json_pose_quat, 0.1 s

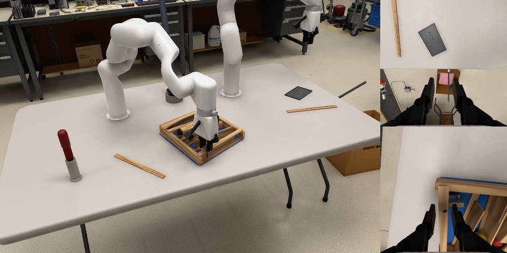R 587 -35 83, -1 -2 -100, -92 -39 1, 31. L 153 740 298, 0 0 -100, -100 0 0, 35. Camera 1566 -414 833, -81 26 -53, 33 94 -4
{"right": {"position": [0.587, -0.035, 0.083], "rotation": [0.008, 0.834, -0.551, 0.002], "gripper": 0.031}, "left": {"position": [0.153, 0.740, 0.298], "rotation": [0.002, -0.708, 0.707, -0.001], "gripper": 0.035}}

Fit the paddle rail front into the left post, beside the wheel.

{"right": {"position": [0.588, -0.036, 0.103]}}
